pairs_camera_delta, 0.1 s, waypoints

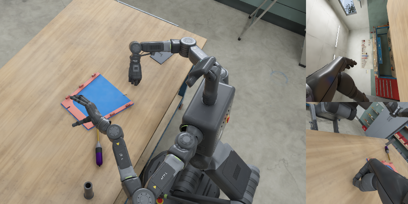R -97 -112 2077, -12 59 80, 12 81 -58, 0, tips 13 41 125, 17 49 125, 6 43 74, -10 40 66, -21 39 60. L -348 43 1541, -97 5 23, 2 99 -12, 96, tips 15 12 123, 21 -106 124, 4 -107 125, -13 -107 121, -27 -101 104. Base. Camera 1631, 12 -58 -80

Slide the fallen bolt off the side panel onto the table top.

R: position x=+0 y=-1 z=-1 thumb thumb_x=+2 thumb_y=+2 thumb_z=-1 index index_x=-1 index_y=+2 index_z=+0 middle middle_x=+0 middle_y=+0 middle_z=+0 ring ring_x=+0 ring_y=+0 ring_z=+0 little little_x=+0 little_y=+0 little_z=+0 | L: position x=+0 y=+0 z=+0 rotation rx=+0.2 ry=+0.8 rz=-0.4 thumb thumb_x=+0 thumb_y=-1 thumb_z=+0 index index_x=+0 index_y=+0 index_z=+0 middle middle_x=+1 middle_y=+0 middle_z=+0 ring ring_x=+0 ring_y=+0 ring_z=+0 little little_x=-1 little_y=-3 little_z=-1 | base forward=+0 left=+0 turn_left=+0.0
